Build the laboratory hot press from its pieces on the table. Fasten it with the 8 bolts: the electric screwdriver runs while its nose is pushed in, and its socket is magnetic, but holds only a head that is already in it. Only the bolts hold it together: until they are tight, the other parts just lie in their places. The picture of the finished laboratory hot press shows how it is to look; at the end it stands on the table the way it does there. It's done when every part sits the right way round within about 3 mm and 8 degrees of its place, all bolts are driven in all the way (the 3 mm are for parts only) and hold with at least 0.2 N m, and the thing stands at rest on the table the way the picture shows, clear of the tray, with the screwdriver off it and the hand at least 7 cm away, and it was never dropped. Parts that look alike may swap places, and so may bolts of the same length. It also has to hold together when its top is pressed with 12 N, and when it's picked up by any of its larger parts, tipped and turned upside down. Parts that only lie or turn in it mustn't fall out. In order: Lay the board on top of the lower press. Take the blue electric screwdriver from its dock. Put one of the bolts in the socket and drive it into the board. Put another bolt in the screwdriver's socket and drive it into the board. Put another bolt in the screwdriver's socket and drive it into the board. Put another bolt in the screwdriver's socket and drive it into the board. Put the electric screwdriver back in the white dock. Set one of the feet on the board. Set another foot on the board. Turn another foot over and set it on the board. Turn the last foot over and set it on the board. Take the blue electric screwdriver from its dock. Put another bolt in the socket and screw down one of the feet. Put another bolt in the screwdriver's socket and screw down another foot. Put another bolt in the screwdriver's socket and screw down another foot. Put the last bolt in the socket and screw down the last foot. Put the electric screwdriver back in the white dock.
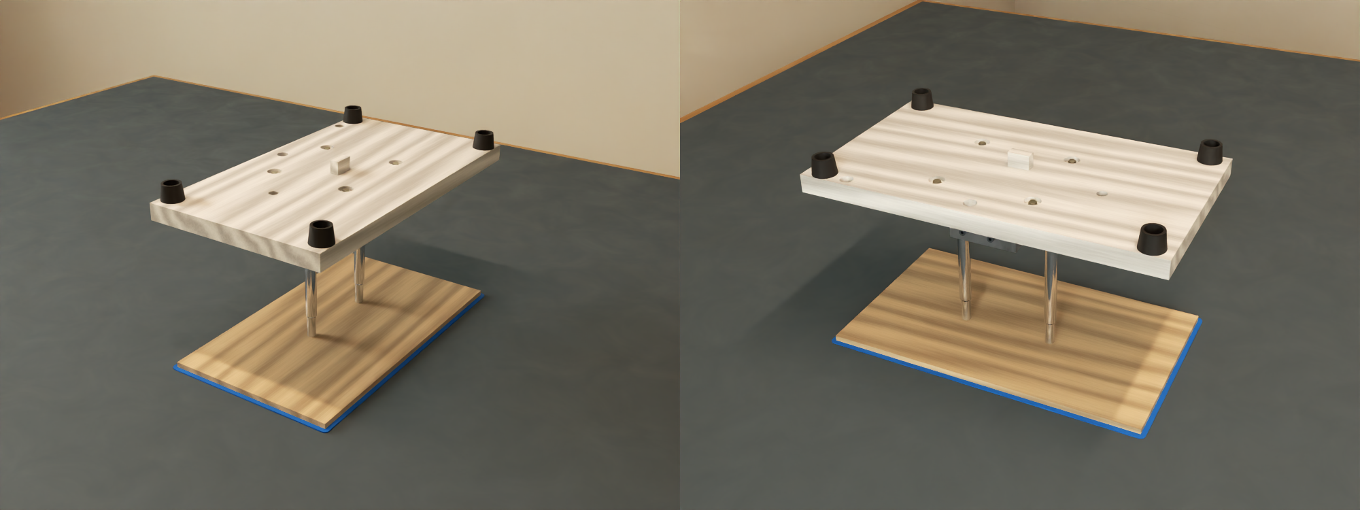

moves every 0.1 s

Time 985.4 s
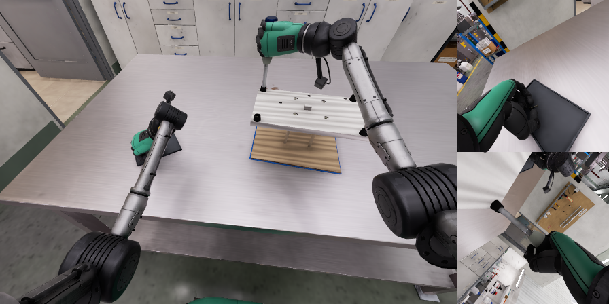C549 R523552402479509597404516477000t535564603i520539566m505537567r491534561l478532559e567566284 L434623359497598518600503505004t517467607i518439608m506457574r490459566l479461559e443596271 E507539

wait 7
Rr498509497
Rm501508494
hold
L500497501500503500500
L500492501500507500500
Rm500508494 L500492500500512500500
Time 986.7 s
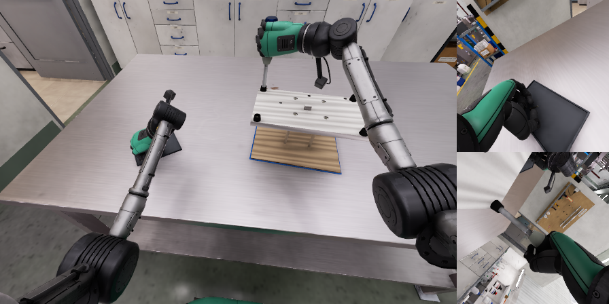C549 R523552402479509597404516477000t535564603i520539566m506537567r490533561l478532559e567566284 L434622360497598518600503500004t517467607i518439608m506457574r490459566l479461560e442596270 E507539

L500495500500516500500e484505489
Rm499508494 L499498501500518500500
L499498501500519500500
L500498501500519500500
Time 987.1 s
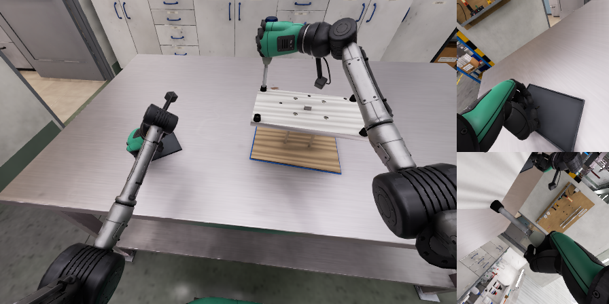C549 R523552402479509597404516477000t535564603i520539566m505537567r490533561l478532559e567566284 L434620360502598518597503475004t517467607i518439608m506457574r490459566l479461560e435598266 E507539

L500498501500519500500
L500499501500519500500
Rr499509497 L499498502500519500500
Ri500507490 L499498502500518499500
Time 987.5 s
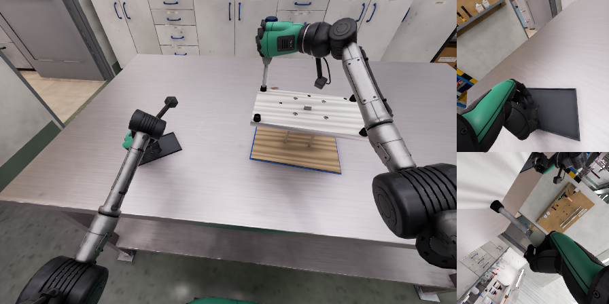C549 R523552402479509597404516477000t535564603i520539566m505537567r490533561l478532559e567566284 L434619360506598517586503449004t517467607i518439608m506457574r490459566l479461560e429599261 E507539

L499499502500518499500
L499499502501519500500
L500498501501519500500e480497491
L500498501500519500500
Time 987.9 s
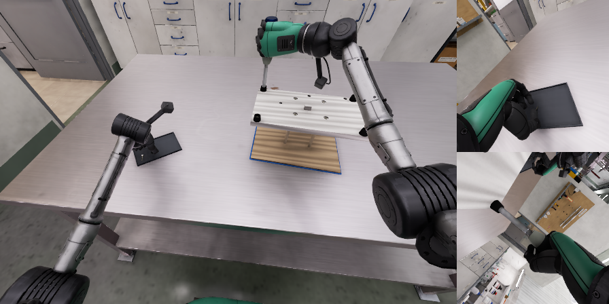C549 R523552402479509597404516477000t535564603i520539566m505537567r490533561l478532559e567566284 L434618360511598515569503428004t517467607i518439608m506457574r490459566l479461560e421599257 E507539

L499498502500519500500
L499498502500519499500
Rr500509497 L500498502500519499500
L500498502500518500500
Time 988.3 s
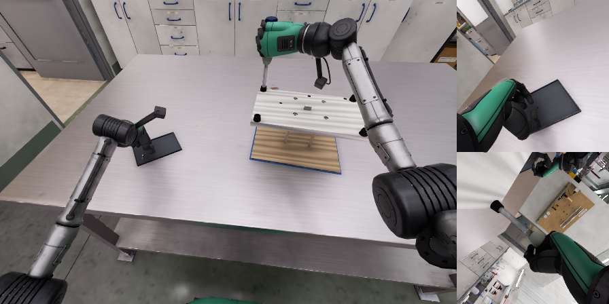C549 R523552402479509597404516477000t535564603i520539566m505537567r490534561l478532559e567566284 L434617361515598512549503413004t517467607i518439608m506457574r490459566l479461560e414597255 E507539

L499498502500518500500
L499498502500519500500
L499498502500519499500
Ri501507490 L500498503500519499500
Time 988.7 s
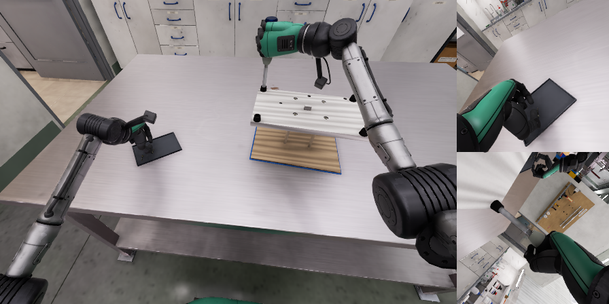C549 R523552403479509597404516477000t535564603i520539566m505537567r491534561l478532559e567566284 L434616361517598506520503402004t517467607i518439608m506457574r490459566l479461560e408594255 E507539

Rr498509497 L500497503500519500500
L499498503500519500500
L500498502500519500500
L500498502500518499500
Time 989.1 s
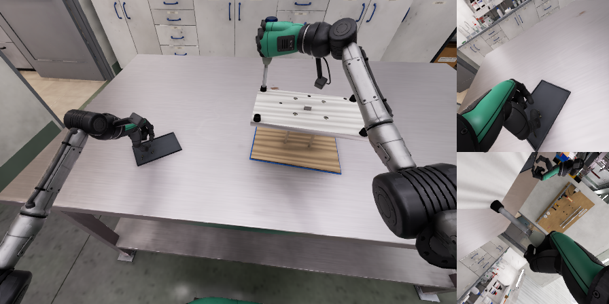C549 R523552403479509597404516477000t535564603i520539566m505537567r491533561l478532559e567566284 L434615362518598501492503400004t517467607i518439608m506457574r490459566l479461560e403590257 E507539

L500498503500518499500
L500499503500519500500
L500498502500519500500
L500498502500519500500
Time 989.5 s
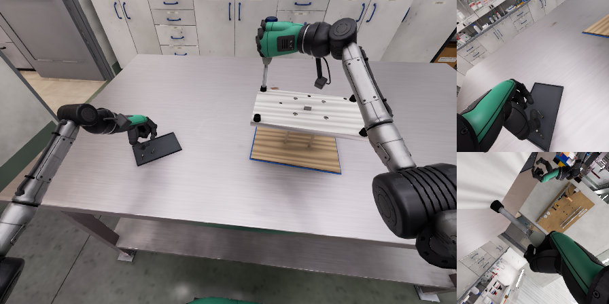C549 R523552402479509597404516477000t535564603i520539566m505537567r490533561l478532559e567566284 L434614362518598497465503406004t517467607i518439608m506457574r490459566l479461560e401586261 E507539

L500499502499519500500
L500500502499519500500
L500500502500518500500
L501499502500518500500
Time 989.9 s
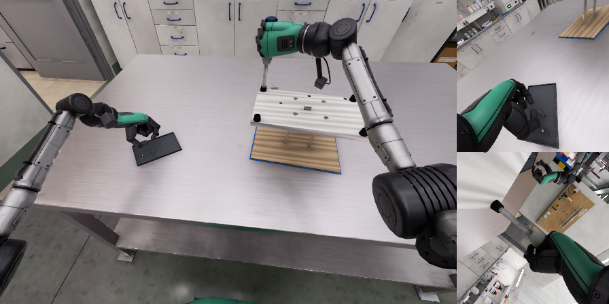C549 R523552402479509597404516477000t535564603i520539566m505537567r490533561l478532559e567566284 L434614362516598491440503420004t517467607i518439608m506457574r490459566l479461560e402583267 E507539

L500499502500519500500
L500500502500519500500
L501500502500519500500
L501500502500519500500
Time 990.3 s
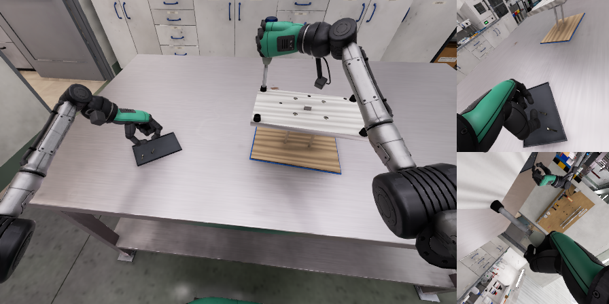C549 R523552402479509597404516477000t535564603i520539566m505537567r490533561l478532559e567566284 L434613363513598487420503440004t517467607i518439608m506457574r490459566l479461560e404579275 E507539

Ri500507489 L501500502499519500500
L501501502499518500500
Rm501508493 L500501502500518500500
L500501501500517500500
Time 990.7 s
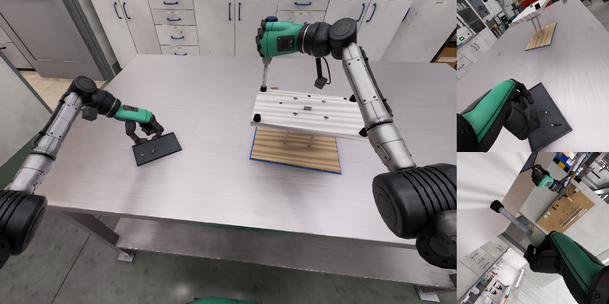C549 R523552402479509597404516478000t535564603i520539566m506537566r490533561l478532559e567566284 L434614363509598484407503464004t517467607i518439608m506457574r490459566l479461560e408574283 E507539

L501501501500515500500
Rm500508494 L501503501500511500500
L501505501500507500500
L500505501
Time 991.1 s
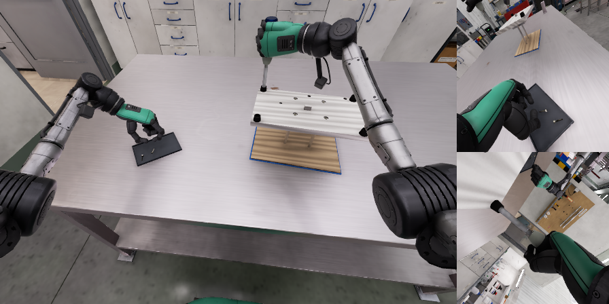C549 R523552402479509597404516477000t535564603i520539566m506537566r490533561l478532559e567566284 L434615363507598483402503480004t517467607i518439608m506457574r490459566l479461560e412570288 E507539

hold
Rm499508494r499510497
Rl499509488
hold
hold
Ri500507490
hold
Rl500510488
hold
hold
Rm500508494
hold
hold
hold
hold
Rl500510488
hold
hold
hold
hold
hold
Ri501507490
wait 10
L500504500
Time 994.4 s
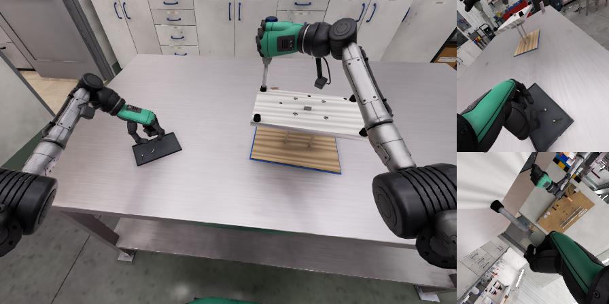C549 R523552402479509597404516477000t535564603i520539566m505537566r491534561l478532559e567566284 L434615363507598483402503480004t517467607i518439608m506457574r490459566l479461560e412570288 E507539

L499510498499499501500
L499514497499498501500
L499513498500498500500
L499511499500498500500
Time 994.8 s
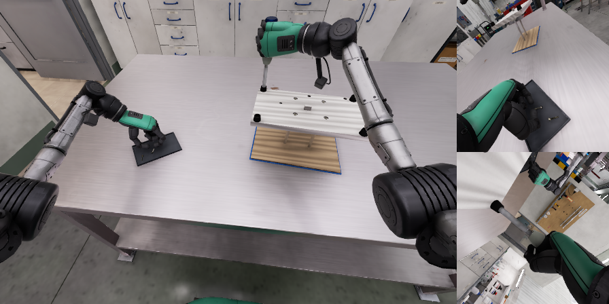C549 R523552402479509597404516477000t535564603i520539566m505537566r491534561l478532559e567566284 L434620362506598482402503478004t517467607i518439608m506457574r490459566l479461560e412572287 E507539

L499509500
L500507501500499500500
L500506501500499500500
Ri500507489 L500505500
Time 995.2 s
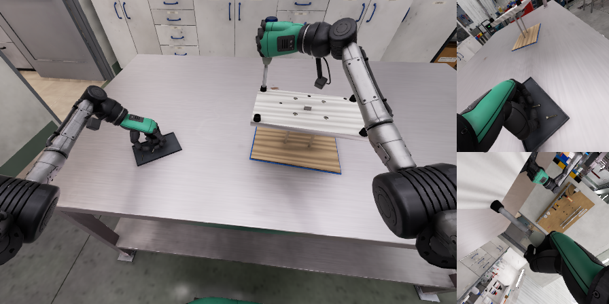C549 R523552402479509597404516477000t535564603i520539566m505537566r491534561l478532559e567566284 L434623362507598482403502476004t517467607i518439608m506457574r490459566l479461560e412572286 E507539

hold
hold
Rm501508494
hold
Rm500508494
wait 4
L500502501
hold
hold
L501502501
Lt500499500i500502499
Lt500498499r500500499
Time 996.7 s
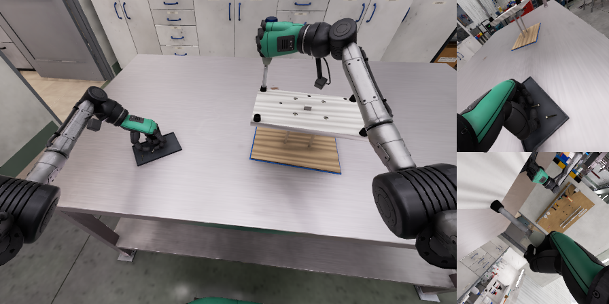C549 R523552403479509597404516477000t535564603i520539566m506537566r491534561l478532559e567566284 L434624362507598483403502476003t518466606i518440608m506457574r490459566l479461560e412573286 E507539

L500503501t501496498i501505498m500500497r500500497l500500498
Lt501495498i501505498l500500497
L500500501t500496499m500500497r500500497l501500497
Li500502499m500500497r500500497l501499497
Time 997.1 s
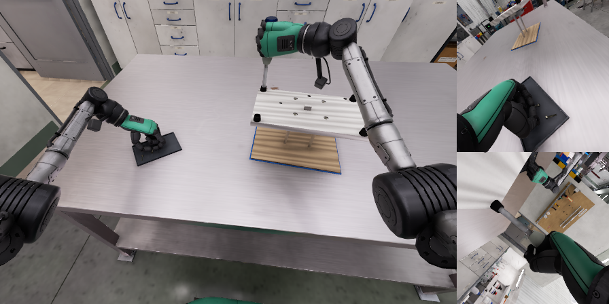C549 R523552403479509597404516477000t535564603i520539566m506537566r491534561l478532559e567566284 L434624362507598482403502476000t518461604i519445606m507457570r490459562l479461556e412573286 E507539

Ri500507490m499508494 Lt500498500m500500497r500500497
Lm500500497r500500497l500500498
Lm500500497r500500497l500500498
Lt500502501i500498501m500500497l500500498
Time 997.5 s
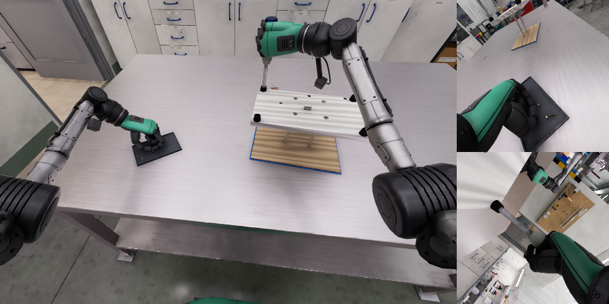C549 R523552402479509597404516477000t535564603i520539566m505537566r491534561l478532559e567566284 L434624362507598482403502476000t518460604i519446605m507456566r490460559l479460553e412573286 E507539

Lt499505502i499496502m500499499r500499499l500499499
Rm500508494 Li499496502m500500507r500500507l500501506
Lm500500509
Lt500502501m500502505
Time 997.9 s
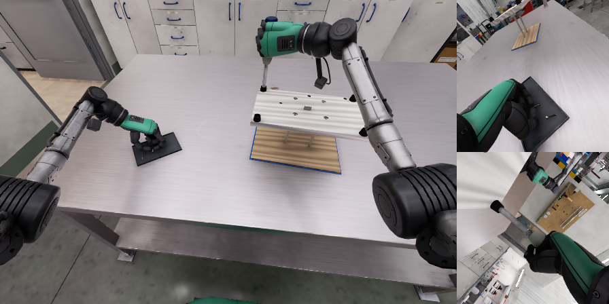C549 R523552402479509597404516477000t535564603i520539566m505537566r491534561l478532559e567566284 L434624362507598482403502476000t517464606i518441608m507457573r490460565l479461558e412573286 E507539

Lm499500502r500500502
L500502500t500499501i500502500m499499501l500500501
L500503500t500498500m500499501
Lt501496498i501503498m500500498r500500497l500499498
Rr498509496 Lt501495498i501504498m500500497l501500497
L501502501m500500497r500500497l501500497
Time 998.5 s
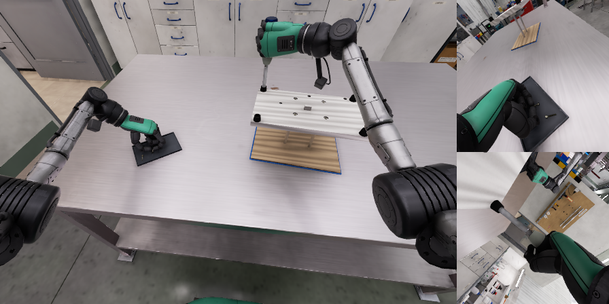C549 R523552403479509597404516477000t535564603i520539566m505537566r490533561l478532559e567566284 L434624362507598482403502476000t518461604i519444606m506457572r490460564l479461558e412573286 E507539

Lm500500497r500500497l501500498
L500499501t500498500i500502500m500500497l500500498
Ri501507490 L500500501m500500497r500500497l500500498
L500504501t500497499i500503499m500500497r500500497l500500498
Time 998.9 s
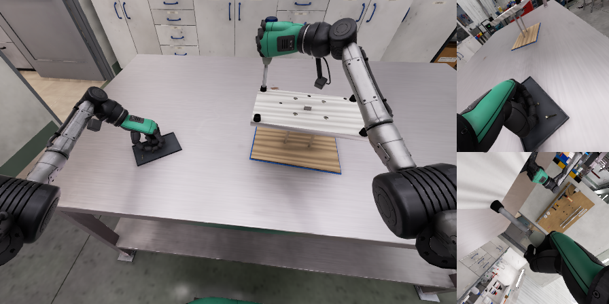C549 R523552402479509597404516477000t535564603i520539566m505537566r490533561l478532559e567566284 L434624362507598482403502476000t518459605i519446607m506457568r491460560l479461555e412573286 E507539

Rr499510497 Lm500500497l500499498
Lm500500497r499499498l500499498
Rm501508494
Lm500499498r500499498l500499499
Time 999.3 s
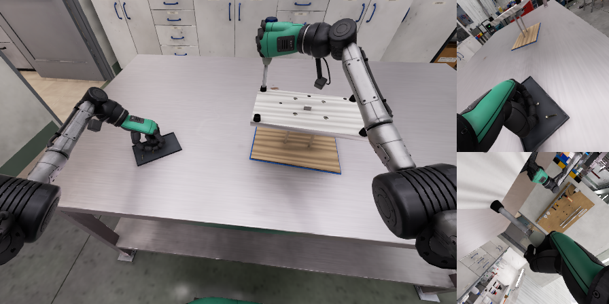C549 R526553403479509597404516477000t535564603i520539566m506537566r490533561l478532559e569567285 L436625362507598483403502476000t518459604i519446606m506457564r490459558l479460552e415574287 E507539

Ll500499499e505504500
Rr499510497 Lm500499499r500499499
Lr499498499l500499499
Rm499508494
L500503500
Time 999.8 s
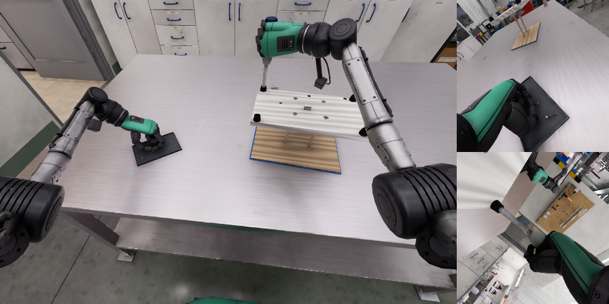C549 R523552403479509597404516477000t535564603i520539566m506537566r491534561l478532559e567566284 L434624362507598483403502476000t518459604i519446606m506455563r490457556l478458551e413573287 E507539

L500501500
L500498501
L500496501
L500496501t500496499i501503499
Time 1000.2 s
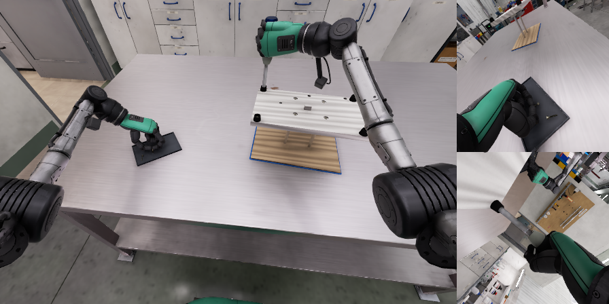C549 R523552402479509597404516477000t535564603i520539566m505537566r491534561l478532559e567566284 L434623362507598482403502476000t518459605i519446607m506455563r490457556l478458551e413573286 E507539

hold
Li501504498
Lt500496498
Ri500507489 Li500505498
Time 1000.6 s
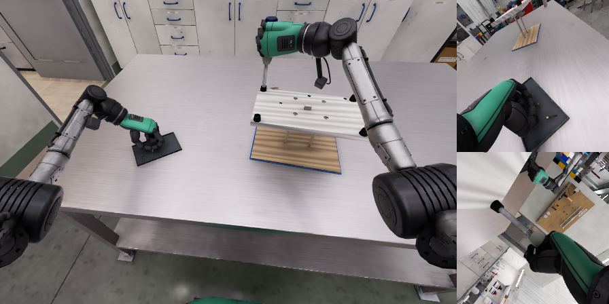C549 R523552402479509597404516477000t535564603i520539566m505537566r491534561l478532559e567566284 L434623362507598482403502476000t518459605i519446607m506455563r490457556l478458551e413573286 E507539

hold
hold
hold
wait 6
Rm500508494
